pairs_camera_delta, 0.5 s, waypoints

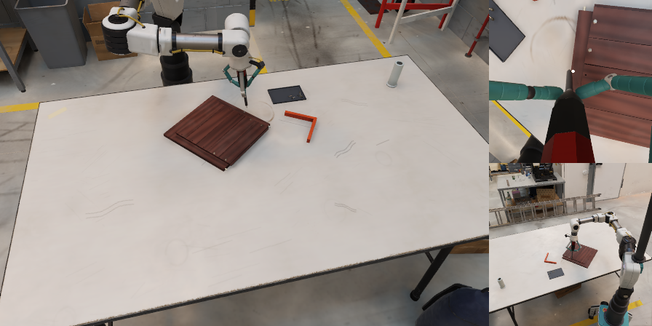R -2 -273 1423, 7 52 85, -86 47 -22, 18, tips 0 -16 167, 13 6 166, -14 6 167. Base. Camera 1783, 1 -66 -76

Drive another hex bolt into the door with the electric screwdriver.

position x=-39 y=+22 z=-21 rotation rx=+3.1 ry=+1.5 rz=-1.3 grip=-15 thumb thumb_x=+0 thumb_y=+14 thumb_z=-8 index index_x=-7 index_y=-4 index_z=-5 middle middle_x=+13 middle_y=-13 middle_z=-11 | base forward=+0 left=+0 turn_left=+0.0
